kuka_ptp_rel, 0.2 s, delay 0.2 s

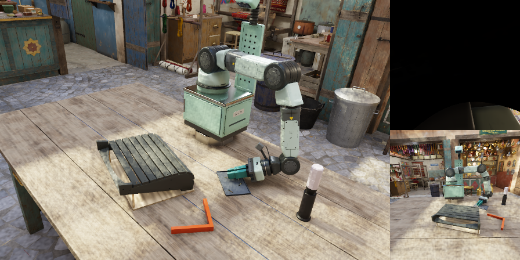R joints -82 80 -2 87 -44 78 -11, 209 281 26, 60 -73 -34, 77 64 0, 12. Camera 998 838 713, -63 -62 -47, -71 70 5

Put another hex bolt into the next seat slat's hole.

PTP_REL {A1 0.03, A2 0.44, A3 -0.01, A4 -0.42, A5 -0.01, A6 -0.02, A7 0.00}
